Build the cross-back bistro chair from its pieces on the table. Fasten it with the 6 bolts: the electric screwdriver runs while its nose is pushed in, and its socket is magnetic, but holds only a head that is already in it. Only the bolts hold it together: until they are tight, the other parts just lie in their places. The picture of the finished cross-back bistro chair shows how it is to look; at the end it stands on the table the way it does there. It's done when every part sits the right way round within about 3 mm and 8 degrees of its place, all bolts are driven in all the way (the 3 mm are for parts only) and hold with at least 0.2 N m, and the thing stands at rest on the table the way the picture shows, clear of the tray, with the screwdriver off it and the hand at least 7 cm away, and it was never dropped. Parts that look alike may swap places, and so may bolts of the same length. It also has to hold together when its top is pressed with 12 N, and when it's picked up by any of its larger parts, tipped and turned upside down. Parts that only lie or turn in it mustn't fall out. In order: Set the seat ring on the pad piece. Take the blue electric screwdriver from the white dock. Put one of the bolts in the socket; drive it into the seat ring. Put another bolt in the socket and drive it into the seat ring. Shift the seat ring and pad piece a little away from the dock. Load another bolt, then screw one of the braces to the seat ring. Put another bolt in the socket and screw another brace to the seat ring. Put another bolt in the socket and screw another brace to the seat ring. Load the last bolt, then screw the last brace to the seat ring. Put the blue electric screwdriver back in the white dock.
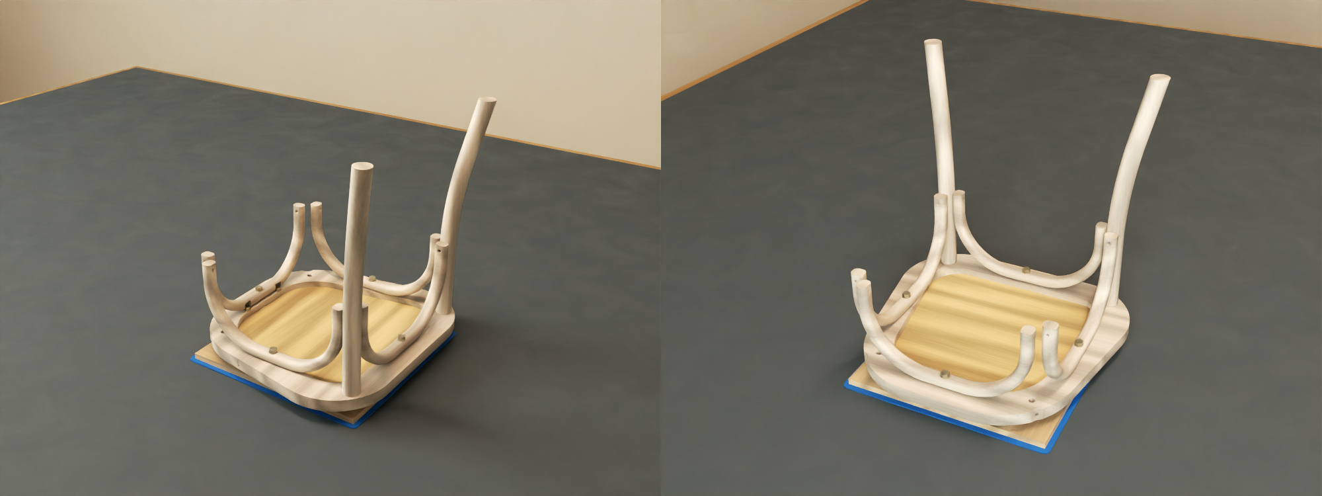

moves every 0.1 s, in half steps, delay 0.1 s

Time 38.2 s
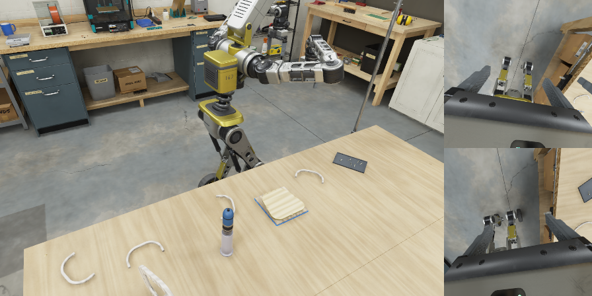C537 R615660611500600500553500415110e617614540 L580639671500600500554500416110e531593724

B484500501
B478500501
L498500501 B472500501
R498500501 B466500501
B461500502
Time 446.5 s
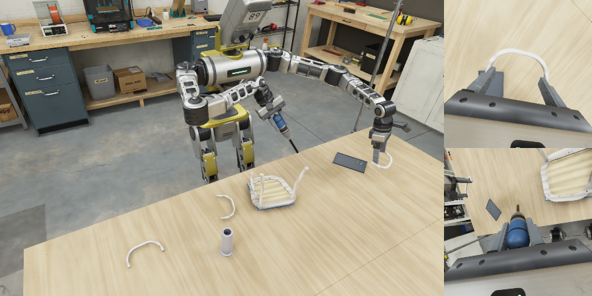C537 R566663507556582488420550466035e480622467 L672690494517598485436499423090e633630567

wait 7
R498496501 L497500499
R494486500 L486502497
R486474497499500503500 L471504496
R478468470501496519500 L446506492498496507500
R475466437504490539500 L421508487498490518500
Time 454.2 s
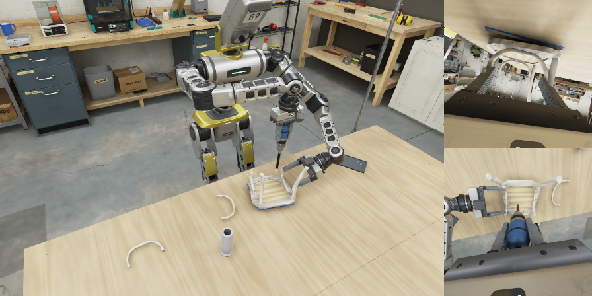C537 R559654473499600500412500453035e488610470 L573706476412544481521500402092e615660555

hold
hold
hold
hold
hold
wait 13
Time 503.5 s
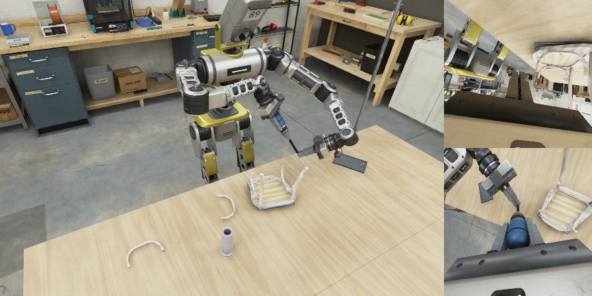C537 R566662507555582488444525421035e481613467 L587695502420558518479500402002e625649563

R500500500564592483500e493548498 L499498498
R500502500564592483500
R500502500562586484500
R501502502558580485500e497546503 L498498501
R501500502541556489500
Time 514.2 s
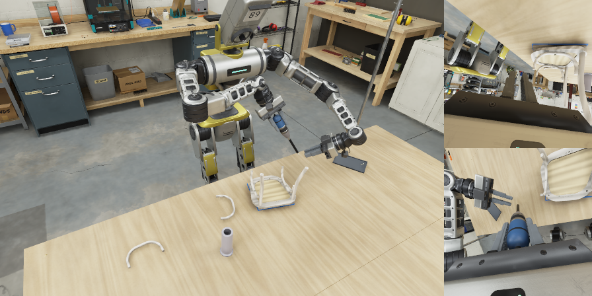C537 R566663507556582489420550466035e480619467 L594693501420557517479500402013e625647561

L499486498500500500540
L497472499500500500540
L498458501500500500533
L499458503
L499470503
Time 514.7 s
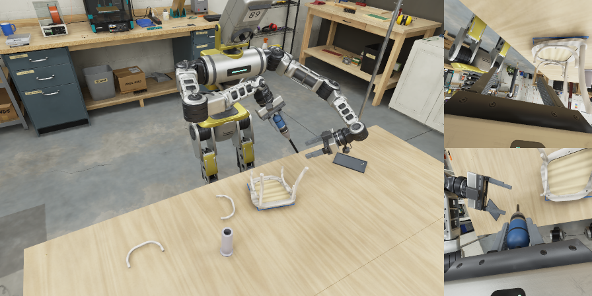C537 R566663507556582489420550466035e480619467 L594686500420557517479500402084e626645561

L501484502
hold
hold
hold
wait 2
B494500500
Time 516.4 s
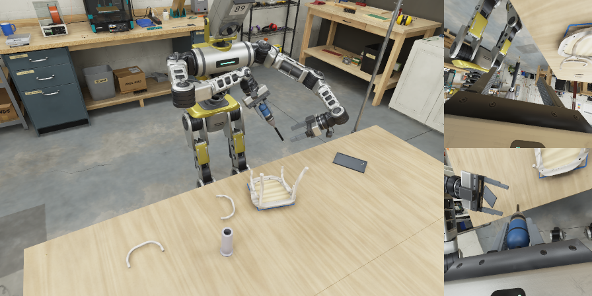C537 R554663529556582488420550467035e467619490 L582683523420557518478500402084e615644584

R479496489500508500500 L476498481499508498500 B500500466
R478498487500508500500 L475500479500508500500 B499500457
R477500485500508500500 L475500477500508500500 B499500449
R477498489499508498500 L474500482500508500500 B500500442
R478498493499506498500 L475498484500508500500 B500500436
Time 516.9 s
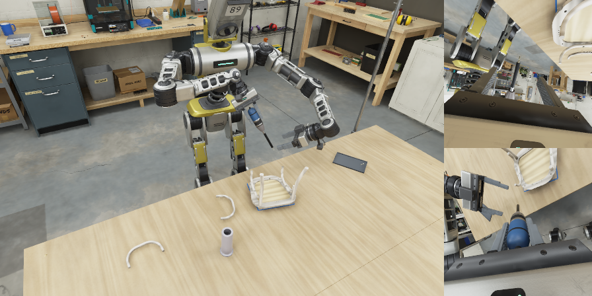C537 R539663519552582477415549484035e448619494 L564683507425557534459500409084e606644560

R482498492500506500500 L478500487500506500500 B500500431
R483498494500506500500 L479500490499504498500 B500500426
R484498497500504500500 L483500494499504498500 B500500422
R487498499500504500500 L485500493500504500500 B500500419
R489498500 L488500496 B500500419
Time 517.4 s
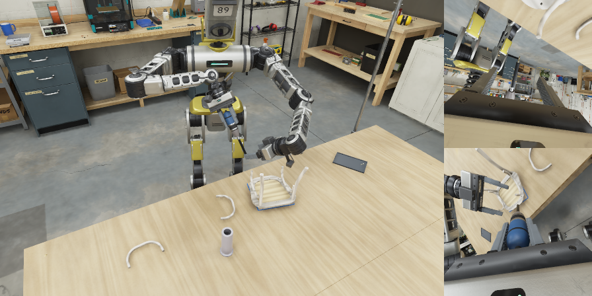C537 R511663510543582462414550511035e417620512 L531683490440557556432500427084e585644528

R494498500500502500500 L491500499498502501500 B500500419
B500500420
L500500500 B500500421
R504498499 L504500500500498500500 B500500425
R508498499498498501500 L511500500 B500500430
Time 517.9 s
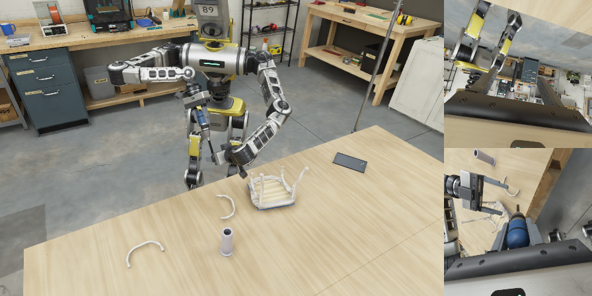C537 R482663510528582451422550538035e394620541 L495683484461557572412500452084e557644504

R512498498498496501500 L515500499500496500500 B500500435
R514498497500494500500 L518500498500494500500e525494499 B500500441
R516498496499494498500 L520500497500494500500 B500500449
R519498493499494498500 L526498495500494500500 B500500457
R521498492500494500500 L528500496500494500500 B500500465
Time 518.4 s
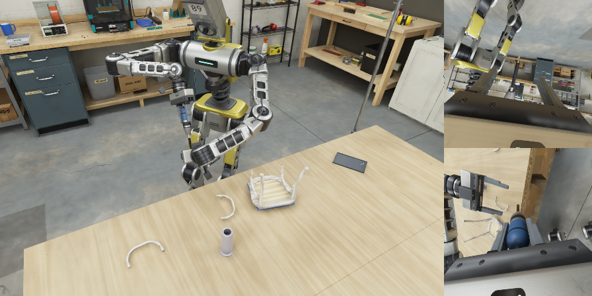C537 R464663514518582446431550552035e385620564 L472683487476557578404500471084e538643492

R523498492500494500500 L530500493500492500500 B500500474
R524498491498492501500 L530500493500492500500 B500500483
R524498491498492501500 L533500492500492500500
R524498491500492500500 L531500493500492500500
R521498492500492500500 L527500492501494502500
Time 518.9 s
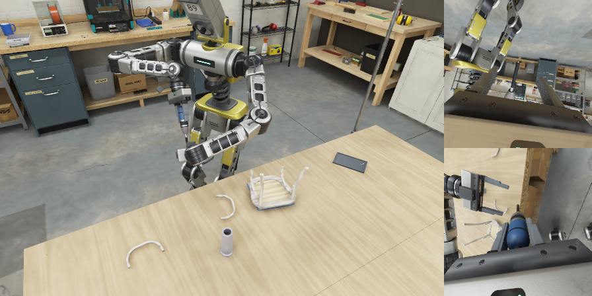C537 R463663515517582445432550554035e386620570 L470683487478558579404500473084e539644489

R511498496 L516500496501496502500
R504498499 L506500500
hold
hold
hold
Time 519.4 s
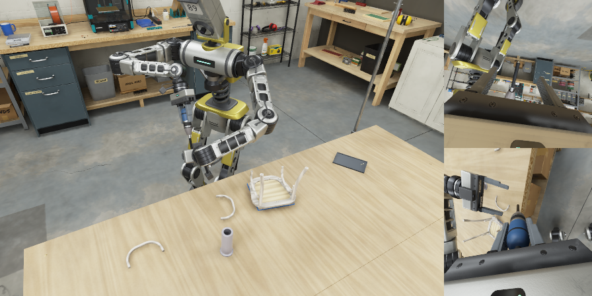C537 R466663514519582446430550551035e387620568 L474683486474557578405499469084e544644489

R502498499 L502498499
hold
R500498500 L500500500
hold
hold
hold
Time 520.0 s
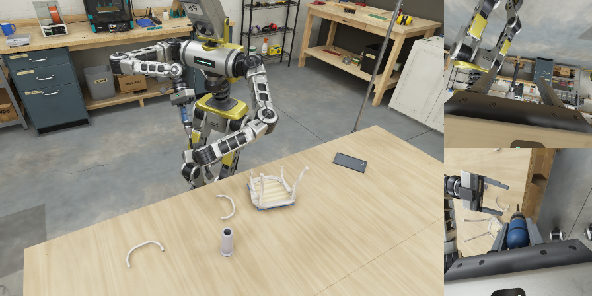C537 R466663513518582446430550551035e388620567 L474683486474557578405499469084e544644489

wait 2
L504504494
L511512483499500498500
L519522470494494485500
L523528459487486464500
L524530455481478449500
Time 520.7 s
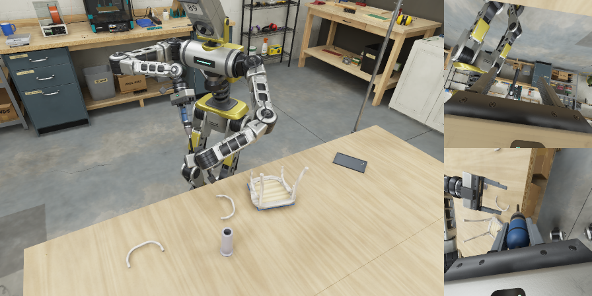C537 R466663513518582446430550551035e388620567 L477686482477561575406506466084e543643489

L521528458477474444500
L520526463476472447500
L521522465473472448500
L519522465471470451500
L518522468469468452500
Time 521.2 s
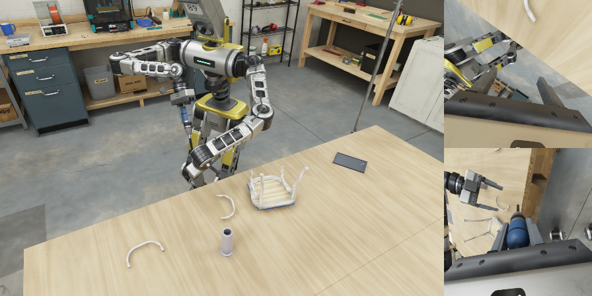C537 R466663513518582446430550551035e388620567 L483693471496582557430538440084e540638487

L520522467468466454500e490480495
L520518467465466457500
L522518466463464458500
L522520466462464461500
L521520465459464464500
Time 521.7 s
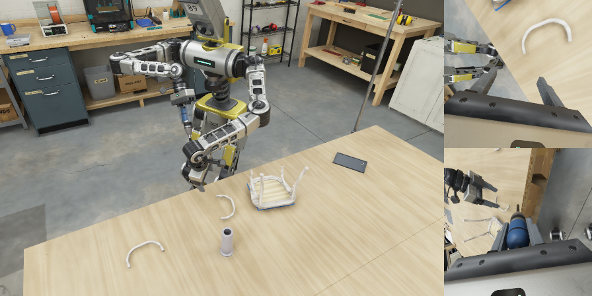C537 R466663514518582446430550551035e388620567 L489699462519593532472536411084e537634486

L520520463458464466500
L523526459459464468500
L527532458460468472500
L524532466470478481500
L517526481485490493500
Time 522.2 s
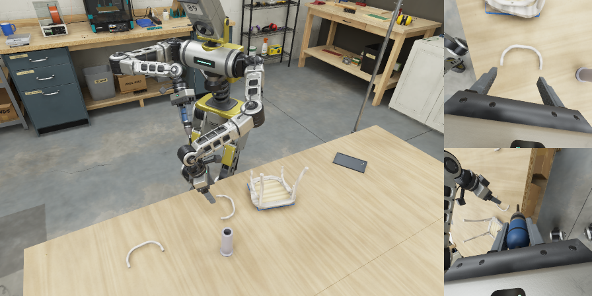C537 R466663513518582446430550551035e388620567 L496706452541591507508504400084e531635486

L509518495
L504508499
hold
hold
hold
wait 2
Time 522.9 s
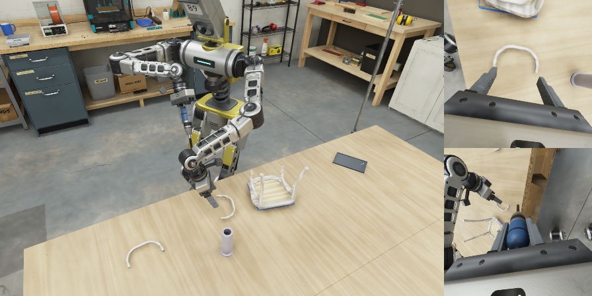C537 R466663513518582446430550551035e388620567 L497709450542591504511500401084e531637487

hold
hold
hold
hold
hold
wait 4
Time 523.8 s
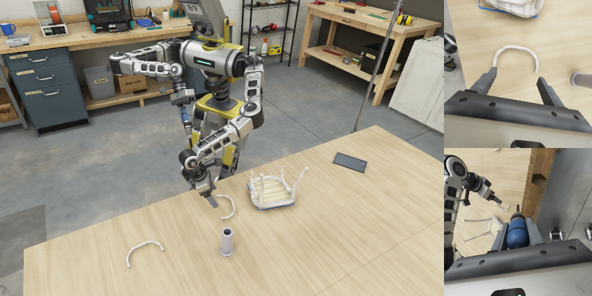C537 R466663513518582446430550551035e388620567 L497709450542591504511500401084e531637487

hold
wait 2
L500502500
L504506500500498500500
L511512502
L523522504500494500500e513502500
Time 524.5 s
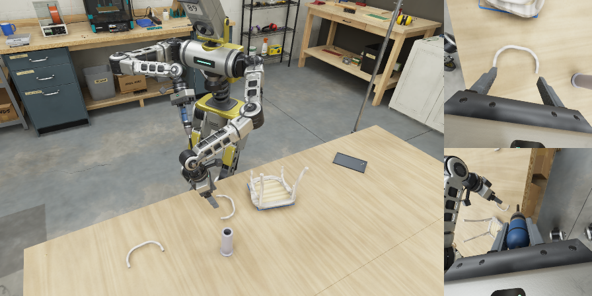C537 R466663513518582446430550551035e388620567 L498710450542591505512500401084e531637487

L530530506499490498500
L526540507499492498500
L517548506502496499500
L507542502
L500534500
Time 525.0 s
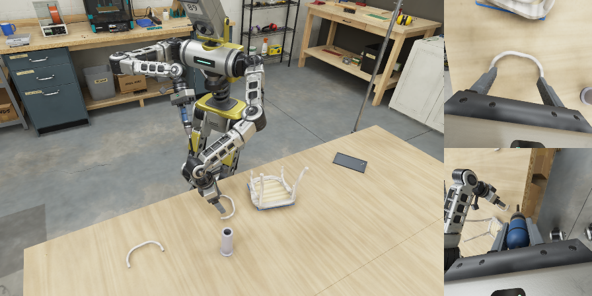C537 R466663513518582446430550551035e388620567 L504720452542590508517500401084e533640488

L498522501
L500512500498500501514
L499504498
L500502500500500500500
hold
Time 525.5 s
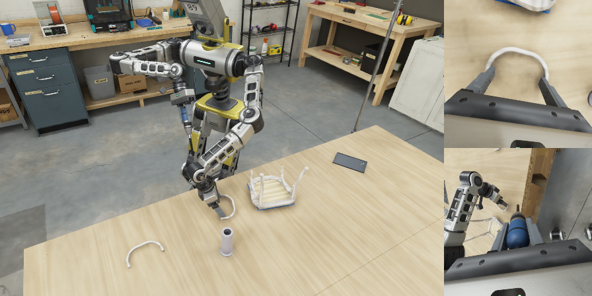C537 R466663514518582446430550551035e388620567 L504724452542590507517500401092e531643489

L500502500
hold
hold
hold
hold
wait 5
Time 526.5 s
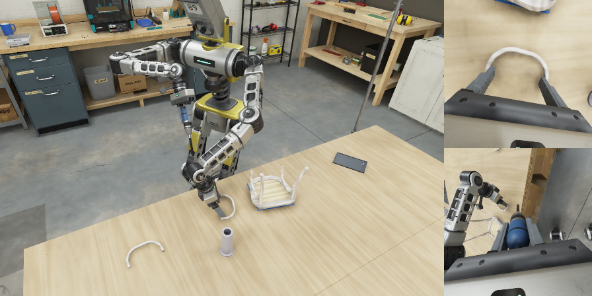C537 R466663514518582446430550551035e388620567 L504724451542590507517500401092e531644489

hold
hold
hold
hold
hold
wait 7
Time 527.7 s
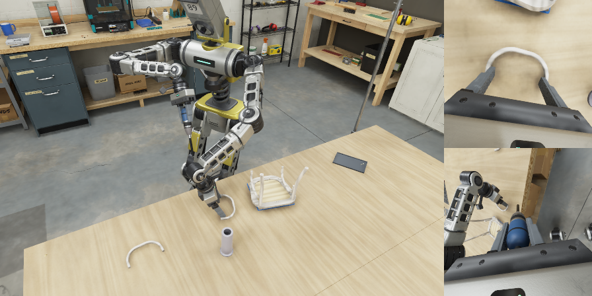C537 R466663514518582446430550551035e388620567 L504724451542590507517500401092e531644489

hold
hold
hold
hold
hold
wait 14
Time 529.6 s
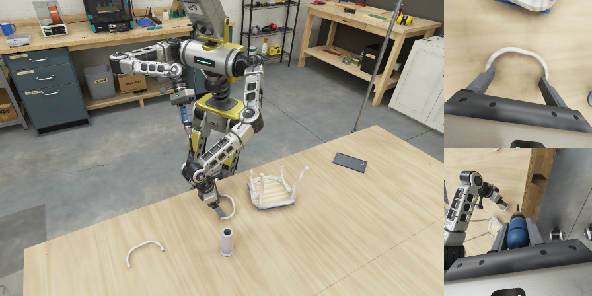C537 R466663514518582446430550551035e388620567 L504724451542590507517500401092e531644489

hold
hold
hold
hold
hold
hold
hold
L501502502
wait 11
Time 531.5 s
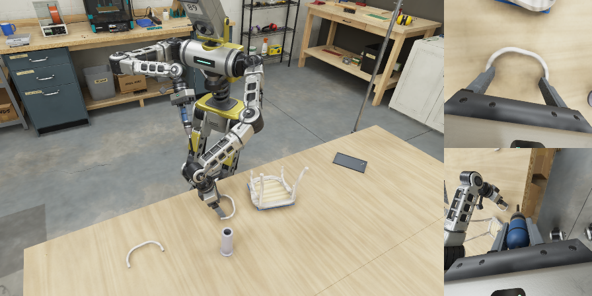C537 R466663514518582446430550551035e388620567 L504724451542590507517499401092e531643489

hold
hold
hold
hold
hold
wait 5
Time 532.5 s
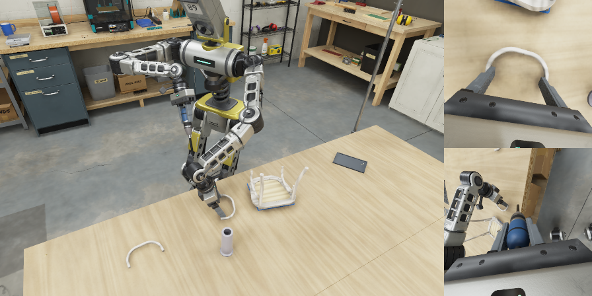C537 R466663514518582446430550551035e388620567 L504724451542590507517499401092e531643489

hold
hold
hold
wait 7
L496492501
L491480499
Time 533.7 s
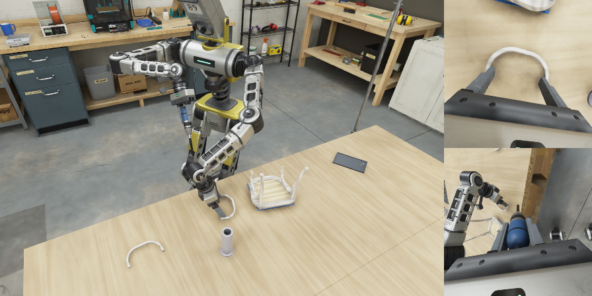C537 R466663514518582446430550551035e388620567 L504724451542590507517499401092e531643489

L487466500508516504500
L484462504517538506500
L486464507522550509500
L484470508524556508500e508478493
L484474510524558508500
